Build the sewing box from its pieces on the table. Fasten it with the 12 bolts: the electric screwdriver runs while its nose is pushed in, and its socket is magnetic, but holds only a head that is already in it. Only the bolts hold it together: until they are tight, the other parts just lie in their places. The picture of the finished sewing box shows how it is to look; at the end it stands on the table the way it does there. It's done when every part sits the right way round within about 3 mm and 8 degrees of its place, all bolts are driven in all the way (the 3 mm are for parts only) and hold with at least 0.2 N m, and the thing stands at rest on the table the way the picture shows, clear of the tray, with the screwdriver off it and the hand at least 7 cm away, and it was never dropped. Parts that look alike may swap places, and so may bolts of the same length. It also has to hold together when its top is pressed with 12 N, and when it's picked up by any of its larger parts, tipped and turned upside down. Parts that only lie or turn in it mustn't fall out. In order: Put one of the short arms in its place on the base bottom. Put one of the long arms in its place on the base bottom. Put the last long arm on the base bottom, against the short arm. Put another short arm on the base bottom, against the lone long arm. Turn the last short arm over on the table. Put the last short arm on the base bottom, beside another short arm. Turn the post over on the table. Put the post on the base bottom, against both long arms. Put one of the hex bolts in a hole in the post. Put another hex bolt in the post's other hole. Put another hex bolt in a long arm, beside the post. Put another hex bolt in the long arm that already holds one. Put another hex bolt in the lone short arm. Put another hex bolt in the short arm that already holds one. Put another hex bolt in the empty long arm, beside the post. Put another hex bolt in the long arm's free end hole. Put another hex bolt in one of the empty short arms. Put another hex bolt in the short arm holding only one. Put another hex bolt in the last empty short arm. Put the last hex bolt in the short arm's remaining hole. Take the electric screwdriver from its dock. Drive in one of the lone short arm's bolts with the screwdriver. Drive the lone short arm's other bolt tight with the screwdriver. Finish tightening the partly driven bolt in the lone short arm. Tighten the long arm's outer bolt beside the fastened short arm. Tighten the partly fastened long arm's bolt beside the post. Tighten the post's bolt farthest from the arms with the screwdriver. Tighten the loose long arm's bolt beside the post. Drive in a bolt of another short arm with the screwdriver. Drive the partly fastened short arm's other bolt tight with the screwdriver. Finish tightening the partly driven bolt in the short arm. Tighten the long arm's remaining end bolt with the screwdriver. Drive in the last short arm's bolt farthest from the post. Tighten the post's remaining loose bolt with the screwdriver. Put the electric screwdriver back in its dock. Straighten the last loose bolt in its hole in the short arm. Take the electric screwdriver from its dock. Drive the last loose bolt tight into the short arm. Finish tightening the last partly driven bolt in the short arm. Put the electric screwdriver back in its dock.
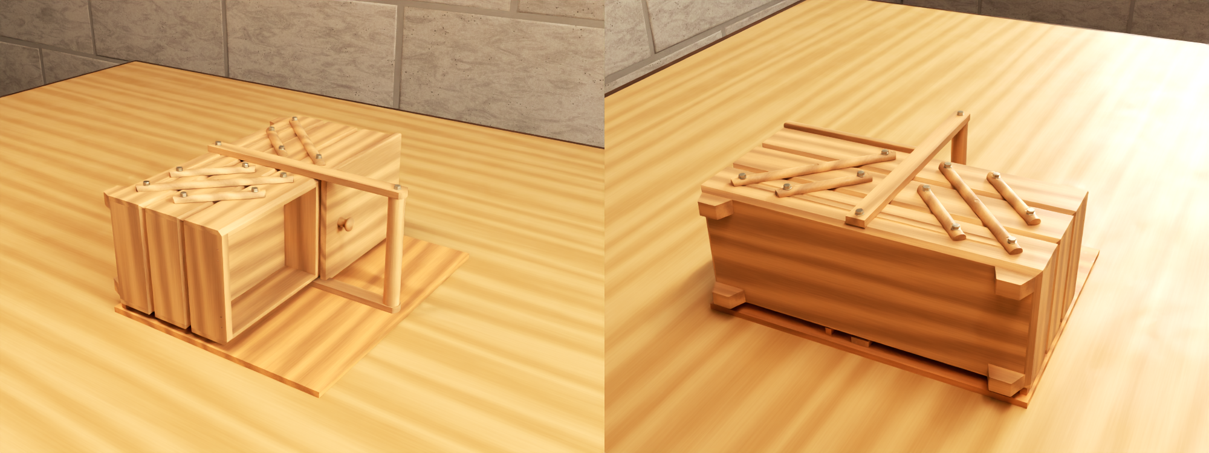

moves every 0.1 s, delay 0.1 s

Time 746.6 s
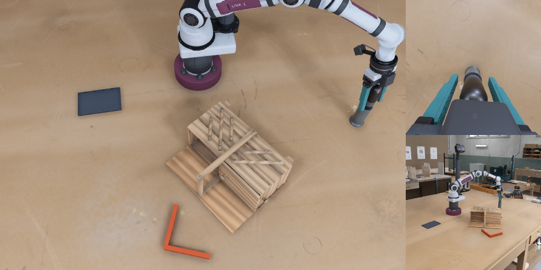C560 R630745416510598482412500452043

R500500500500500500464
hold
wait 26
R500496500
R499484500
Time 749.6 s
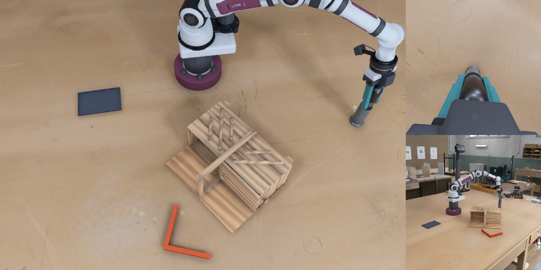C560 R630745416510598482412500452033

R499472500
R500464500
R500462500
R500462500
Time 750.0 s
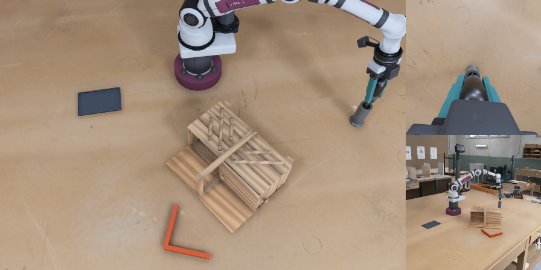C560 R630732416510598482412500452033

R499462499
R495460497
R486464491
R471478482
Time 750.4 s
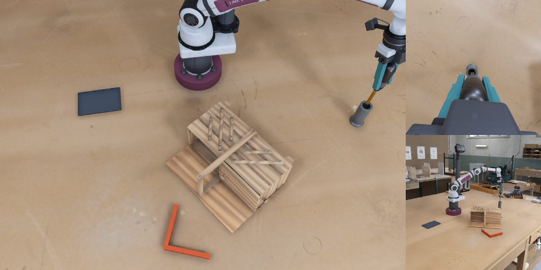C560 R628716415511598482412500452033

R460489475
R454494472500501501500
R453495473
R453495474
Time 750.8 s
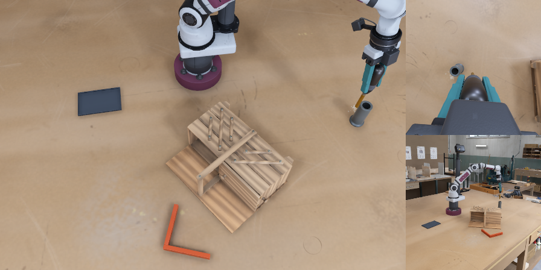C560 R611711404511598482412501452033

R453496475
R452496474
R452495474
R453495475
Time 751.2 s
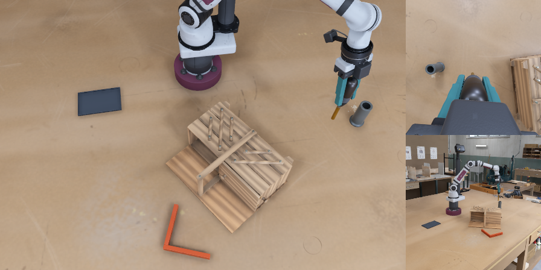C560 R591709393511598482412501453033

R453495476
R453495475
R453495475
R451495475
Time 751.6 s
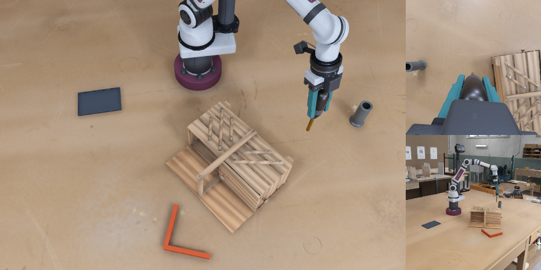C560 R573708384511598482412501453033

R452496476
R456498479
R465503484
R480510490
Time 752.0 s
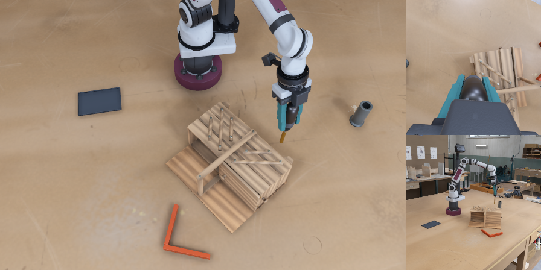C560 R552706373511598482412501453033

R492513496
R497508499
hold
hold
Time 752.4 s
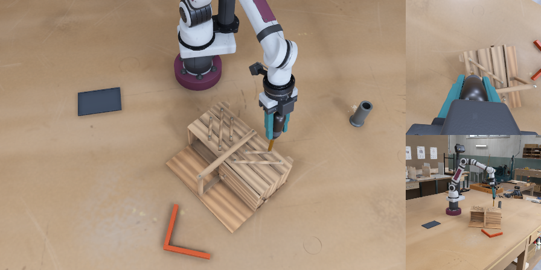C560 R548711371510598482412500453033

hold
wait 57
R500501500
R500504500
R500505500
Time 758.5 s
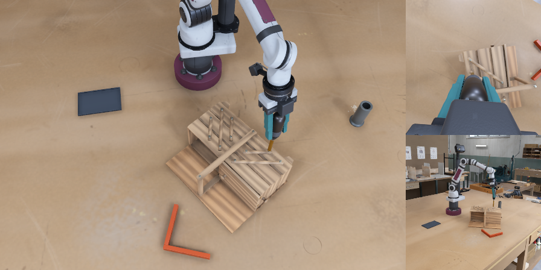C560 R548711371510598482412500453033

R500504500
R500504500
R500504500
R500505500
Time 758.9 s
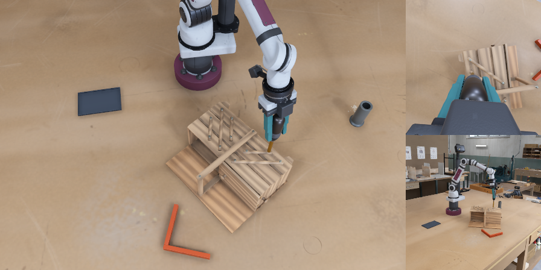C560 R548713371510598482412500453033

hold
hold
hold
hold
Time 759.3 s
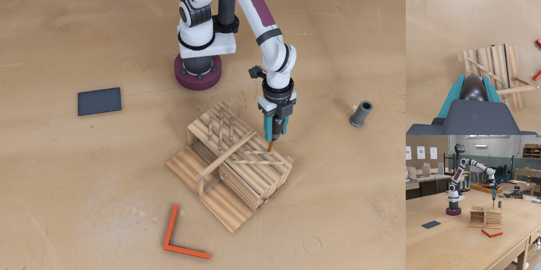C560 R548713371510598482412500453033

R500504500
hold
R500503500
hold
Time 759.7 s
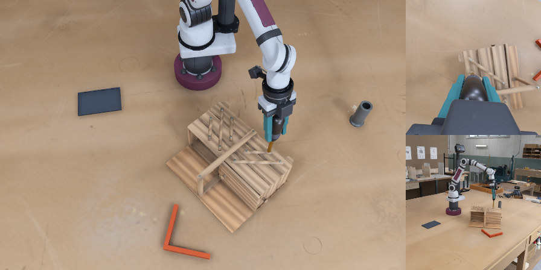C560 R548713371510598482412500453033

hold
hold
hold
R500503500
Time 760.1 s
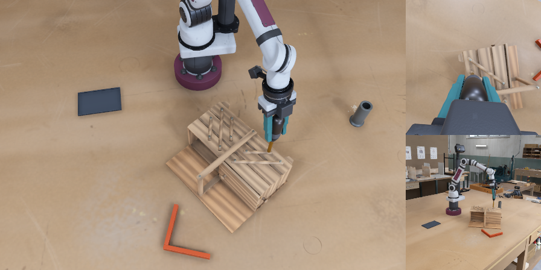C560 R548713371510598482412500453033

hold
R500504500
hold
hold
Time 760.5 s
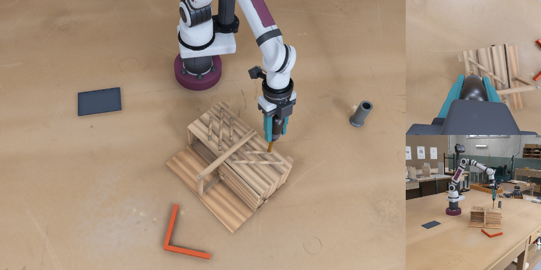C560 R548714371510598482412500453033

hold
hold
hold
hold
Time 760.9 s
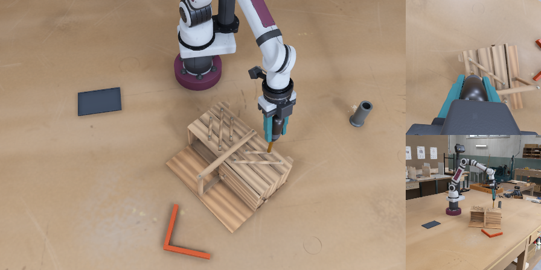C560 R548714371510598482412500453033

hold
R500502500
R500493500
R500481500
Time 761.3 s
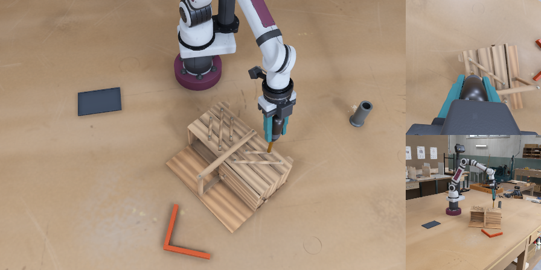C560 R548713371510598482412500453033

R493481498501500500500
R483491497503500499500
R472499496505500499500
R465501494507500499500
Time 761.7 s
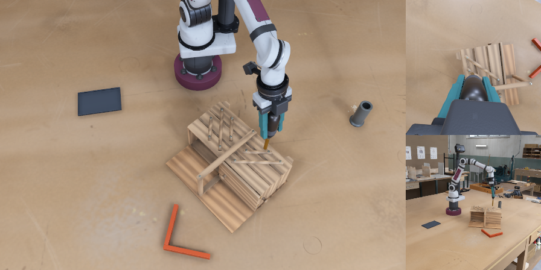C560 R541708370512598486412504453033

R469504494506500499500
R479508497504500499500
R489507499502500500500
hold
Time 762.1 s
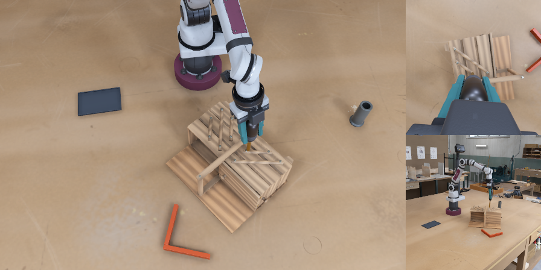C560 R532711368514599493412509453033

hold
R500499500
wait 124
R500500501
R501501502
hold
